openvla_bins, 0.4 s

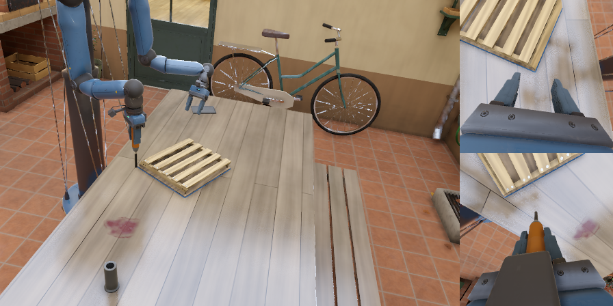R -394 -59 1553, -11 84 54, 59 49 -64, 30. L -193 -224 1964, -33 94 0, -90 -32 29, 60. Base. Camera 1065, 12 -84 -54

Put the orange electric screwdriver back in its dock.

128 128 128 128 128 128 2 128 128 128 128 128 128 162 152 38 128
